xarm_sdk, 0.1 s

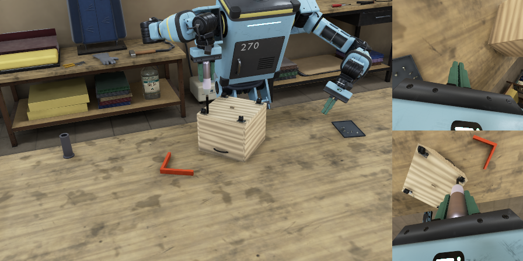R 472 -391 1088, 0 0 -100, 3 -100 0, 32. L 517 129 870, 8 -58 -81, -62 -67 42, 2. Base. Camera 1840 -810 1622, -85 23 -47, 28 96 -5
right.set_servo_cartesian([472.1, -391.3, 1088.5, 179.7, -0.1, 1.9])
right.set_gripper_position(249)
left.set_servo_cartesian([517.3, 128.9, 870.4, 152.7, -24.0, -30.8])
left.set_gripper_position(14)
base.move(0.0, 0.0, 0.0)

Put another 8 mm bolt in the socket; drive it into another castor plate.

right.set_servo_cartesian([472.4, -391.2, 1084.4, 180.1, -0.1, 1.8])
right.set_gripper_position(0)
left.set_servo_cartesian([512.9, 97.3, 887.3, 137.9, -14.1, -7.8])
left.set_gripper_position(0)
base.move(0.0, -0.1, 0.0)
